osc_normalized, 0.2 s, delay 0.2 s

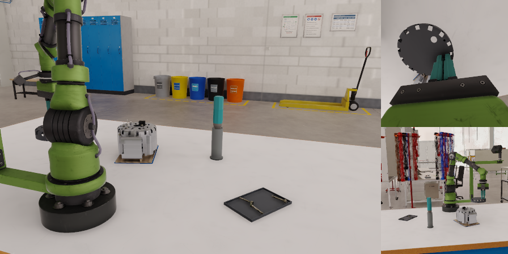R 218 258 156, 0 0 -100, 30 95 0, 7. Camera -504 -452 383, 91 31 -26, 33 -94 1

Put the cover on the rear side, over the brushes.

[0.084, -0.093, 0.034, 0.000, -0.002, -0.234, 1.00]
